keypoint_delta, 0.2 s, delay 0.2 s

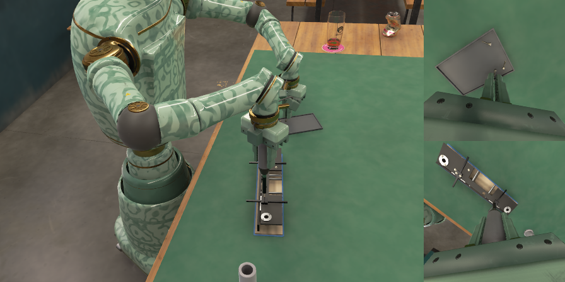R 75 672 761, 0 100 0, 70 0 -72, 33. L 199 827 1173, 0 100 0, -83 0 56, 6. Base. Camera 856, -5 62 78, 100 9 0

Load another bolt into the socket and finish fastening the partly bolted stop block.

R500499500522500477478500523 L497505495496500502505500499
